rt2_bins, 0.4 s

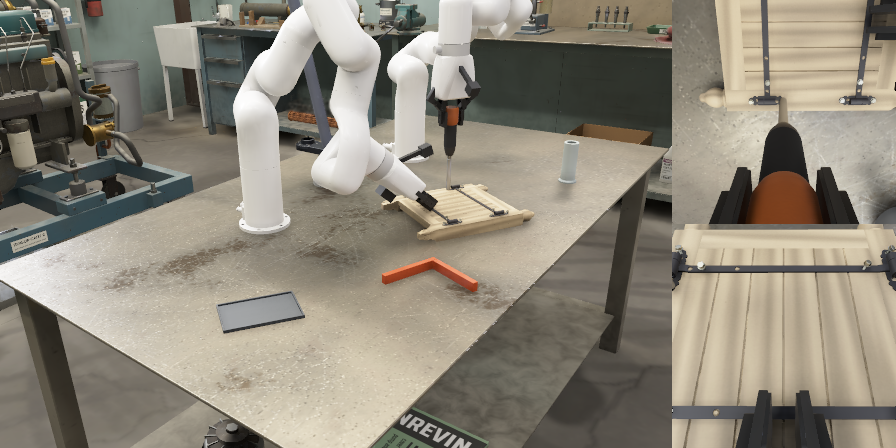R 374 -96 58, 38 65 -66, 86 -51 0, 14. L 351 59 227, 1 -1 -100, -52 -86 1, 37. Camera 1088 -1303 596, -58 71 -39, 78 62 -3

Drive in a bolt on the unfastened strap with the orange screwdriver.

0 128 128 128 128 128 128 214 140 129 151 128 128 128 255
